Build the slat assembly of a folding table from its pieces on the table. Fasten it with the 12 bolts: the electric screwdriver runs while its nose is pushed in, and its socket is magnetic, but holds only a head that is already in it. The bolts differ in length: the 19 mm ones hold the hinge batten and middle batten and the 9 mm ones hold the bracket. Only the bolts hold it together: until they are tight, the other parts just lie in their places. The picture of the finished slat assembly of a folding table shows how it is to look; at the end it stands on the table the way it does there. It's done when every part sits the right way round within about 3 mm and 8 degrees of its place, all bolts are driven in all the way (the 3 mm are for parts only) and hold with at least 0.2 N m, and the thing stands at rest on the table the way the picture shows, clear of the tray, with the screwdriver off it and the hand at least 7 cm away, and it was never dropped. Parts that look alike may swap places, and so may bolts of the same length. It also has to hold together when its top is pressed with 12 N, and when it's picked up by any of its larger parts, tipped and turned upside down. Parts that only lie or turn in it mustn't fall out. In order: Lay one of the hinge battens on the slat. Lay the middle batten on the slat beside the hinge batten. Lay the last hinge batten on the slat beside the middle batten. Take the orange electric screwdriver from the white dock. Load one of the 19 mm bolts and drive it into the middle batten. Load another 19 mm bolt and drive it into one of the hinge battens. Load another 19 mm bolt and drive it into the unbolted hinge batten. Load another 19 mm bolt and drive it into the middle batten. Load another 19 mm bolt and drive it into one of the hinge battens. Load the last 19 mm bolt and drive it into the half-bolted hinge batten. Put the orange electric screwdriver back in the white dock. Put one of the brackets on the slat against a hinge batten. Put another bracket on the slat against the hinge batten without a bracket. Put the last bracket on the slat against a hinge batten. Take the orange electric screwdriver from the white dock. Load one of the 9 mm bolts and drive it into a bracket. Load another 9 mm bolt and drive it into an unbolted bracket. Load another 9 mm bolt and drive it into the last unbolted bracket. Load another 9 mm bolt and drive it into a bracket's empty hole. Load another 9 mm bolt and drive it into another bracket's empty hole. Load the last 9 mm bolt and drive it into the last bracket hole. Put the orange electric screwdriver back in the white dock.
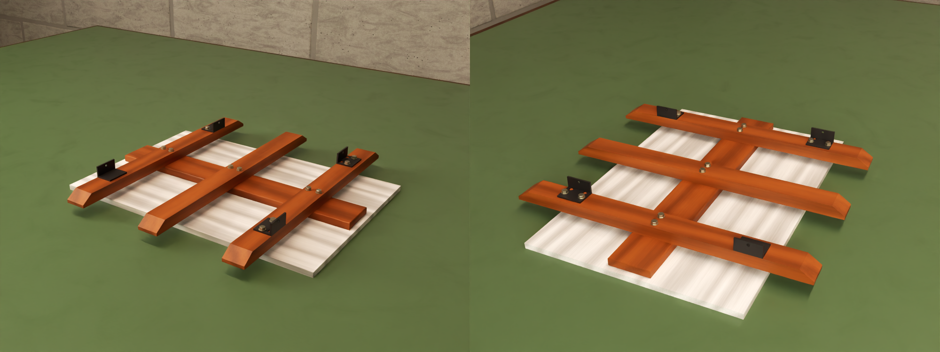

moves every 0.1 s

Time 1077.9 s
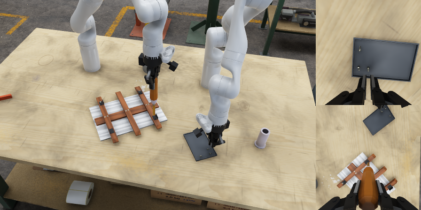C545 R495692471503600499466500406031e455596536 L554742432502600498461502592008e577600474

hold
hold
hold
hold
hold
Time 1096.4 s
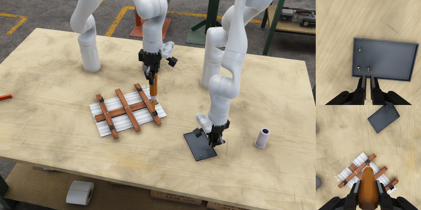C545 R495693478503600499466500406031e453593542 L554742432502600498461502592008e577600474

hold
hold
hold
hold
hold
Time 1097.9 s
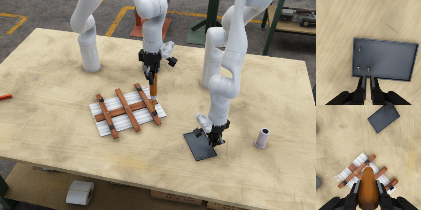C545 R495693478503600499466500406031e453593542 L554742432502600498461502592008e577600474

hold
hold
hold
hold
hold
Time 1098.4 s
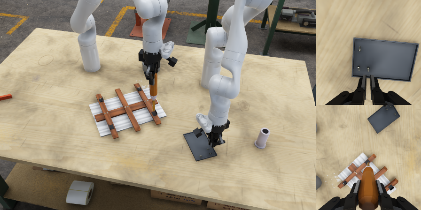C545 R495693478503600499466500406031e453593542 L554742432502600498461502592008e577600474

hold
hold
hold
hold
hold
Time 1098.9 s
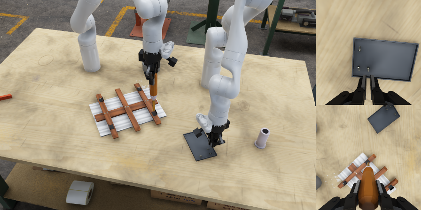C545 R495693478503600499466500406031e453593542 L554742432502600498461502592008e577600474

hold
hold
hold
hold
hold
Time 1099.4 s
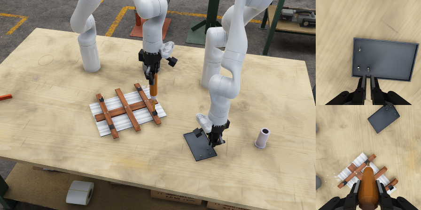C545 R495693478503600499466500406031e453593542 L554742432502600498461502592008e577600474

hold
hold
hold
hold
hold
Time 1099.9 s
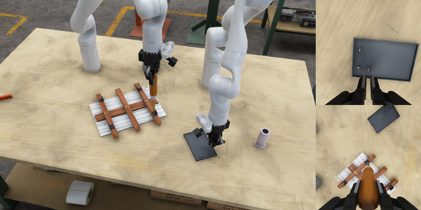C545 R495693478503600499466500406031e453593542 L554742432502600498461502592008e577600474

hold
hold
hold
hold
hold
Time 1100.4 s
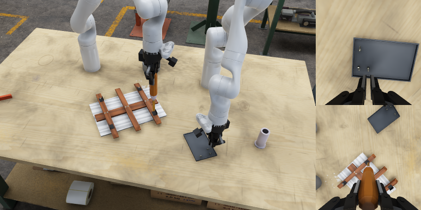C545 R495693478503600499466500406031e453593542 L554742432502600498461502592008e577600474

hold
hold
hold
hold
hold
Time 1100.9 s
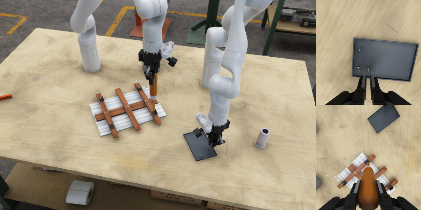C545 R495693478503600499466500406031e453593542 L554742432502600498461502592008e577600474

hold
hold
hold
hold
hold
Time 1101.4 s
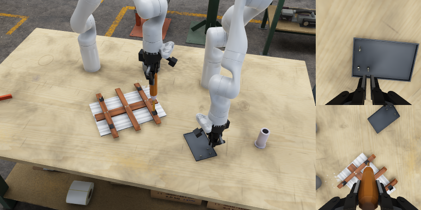C545 R495693478503600499466500406031e453593542 L554742432502600498461502592008e577600474

R500498500
R500495501
R500491502
R500489504
R499491506
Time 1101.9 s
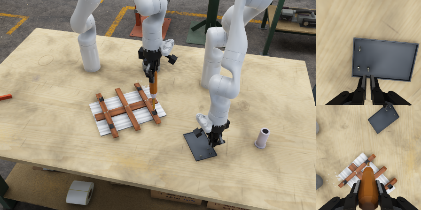C545 R495690478503600499466500406031e452592543 L554742432502600498461502592008e577600474

R499497507
R499503506
R499507504
R500506501
R500505500
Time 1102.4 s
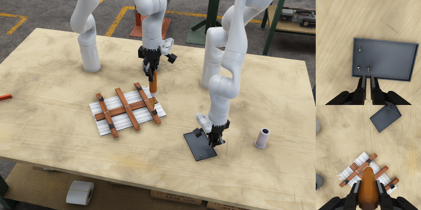C545 R494691481503600499466500406031e452592544 L554742432502600498461502592008e577600474

R500503500
hold
R500499499
hold
hold
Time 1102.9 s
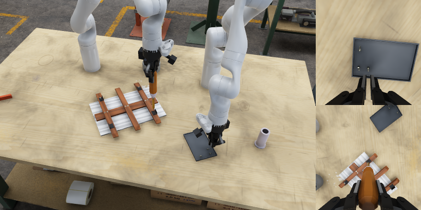C545 R494692481503600499466500406031e452592544 L554742432502600498461502592008e577600474

hold
hold
hold
hold
hold
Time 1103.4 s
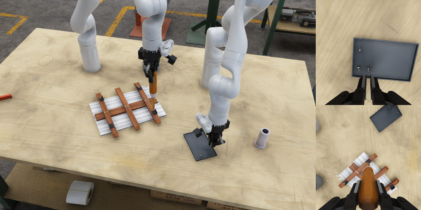C545 R494693481503600499466500406031e452592544 L554742432502600498461503592008e577600474

hold
hold
hold
hold
hold
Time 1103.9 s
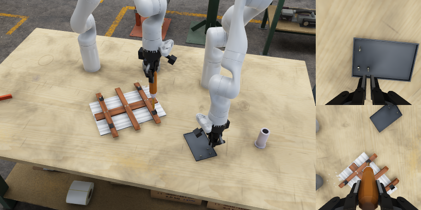C545 R494693481503600499466500406031e452592544 L554742432502600498461502592008e577600474

hold
hold
hold
hold
hold
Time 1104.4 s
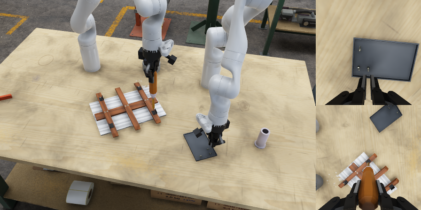C545 R494693481503600499466500406031e452592544 L554742432502600498461502592008e577600474

hold
hold
hold
hold
hold
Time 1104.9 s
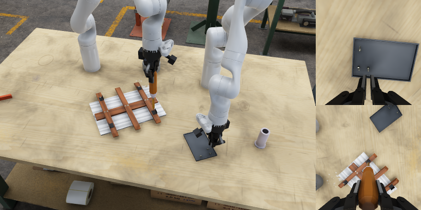C545 R494693481503600499466500406031e452592544 L554742432502600498461502592008e577600474

hold
hold
hold
hold
hold
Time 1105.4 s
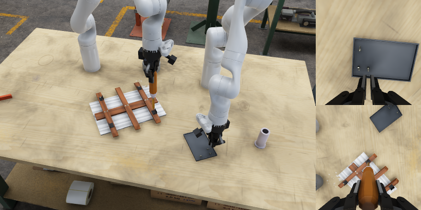C545 R494693481503600499466500406031e452592544 L554742432502600498461502592008e577600474

hold
hold
hold
hold
hold
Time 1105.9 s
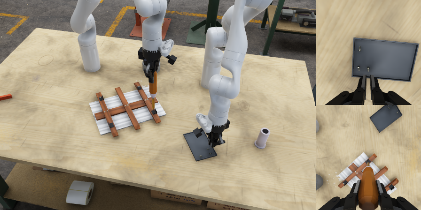C545 R494693481503600499466500406031e452592544 L554742432502600498461502592008e577600474

hold
hold
hold
hold
hold
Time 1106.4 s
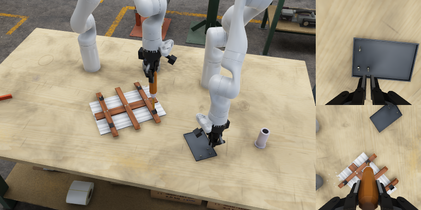C545 R494693481503600499466500406031e452592544 L554742432502600498461502592008e577600474

hold
hold
hold
hold
hold
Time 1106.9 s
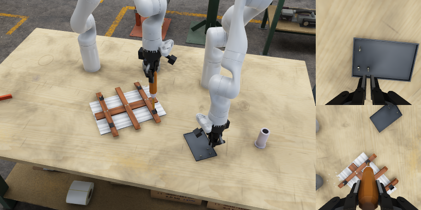C545 R494693481503600499466500406031e452592544 L554742432502600498461502592008e577600474

hold
hold
hold
hold
hold
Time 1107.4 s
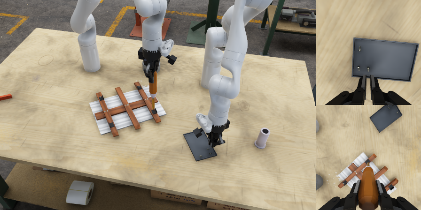C545 R494693481503600499466500406031e452592544 L554742432502600498461502592008e577600474

hold
hold
hold
hold
hold
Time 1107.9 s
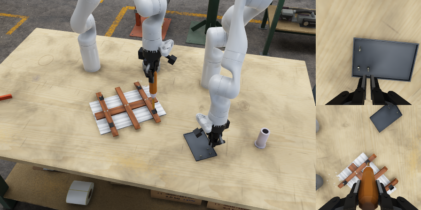C545 R494693481503600499466500406031e452592544 L554742432502600498461502592008e577600474

hold
hold
hold
hold
hold
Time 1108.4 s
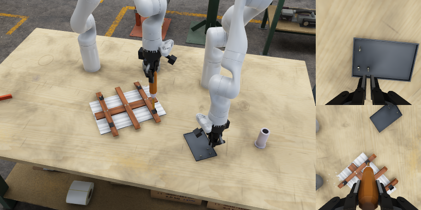C545 R494693481503600499466500406031e452592544 L554742432502600498461502592008e577600474

hold
hold
hold
hold
hold
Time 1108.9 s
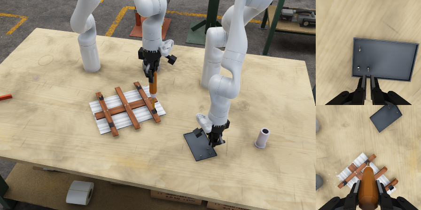C545 R494693481503600499466500406031e452592544 L554742432502600498461502592008e577600474

hold
hold
hold
hold
hold
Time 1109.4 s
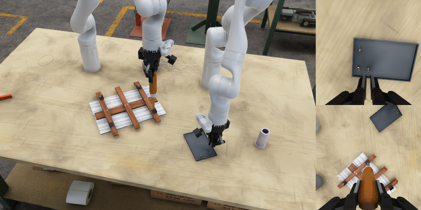C545 R494693481503600499466500406031e452592544 L554742432502600498461502592008e577600474

hold
hold
hold
hold
hold
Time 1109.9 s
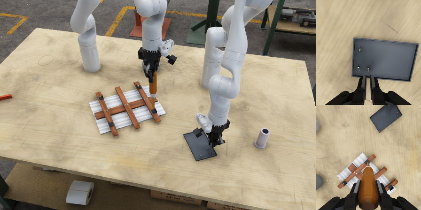C545 R494693481503600499466500406031e452592544 L554742432502600498461502592008e577600474

hold
hold
hold
hold
hold
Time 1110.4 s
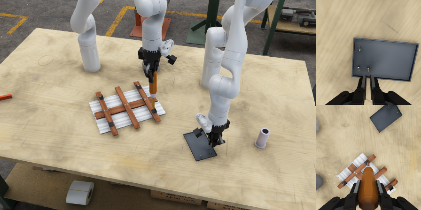C545 R494693481503600499466500406031e452592544 L554742432502600498461502592008e577600474

hold
hold
hold
hold
hold
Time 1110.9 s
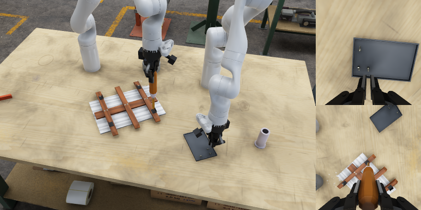C545 R494693481503600499466500406031e452592544 L554742432502600498461502592008e577600474

hold
hold
hold
hold
hold
